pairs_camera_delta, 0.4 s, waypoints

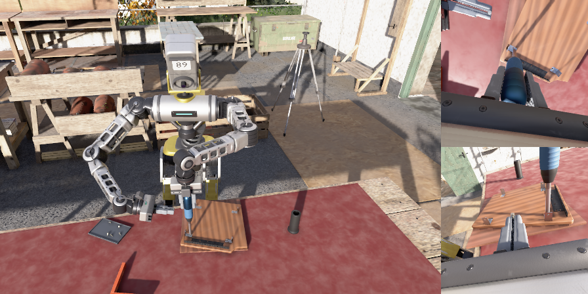R -206 267 1307, 98 15 12, 2 53 -85, 2. L -123 219 1189, 1 84 54, 100 -4 4, 32. Base. Camera 1005, 0 -85 -53

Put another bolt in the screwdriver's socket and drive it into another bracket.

R: position x=+0 y=+0 z=+0 grip=-1 | L: position x=+0 y=-4 z=-2 rotation rx=-0.2 ry=+0.5 rz=+0.3 grip=-10 | base forward=+0 left=+0 turn_left=+0.0
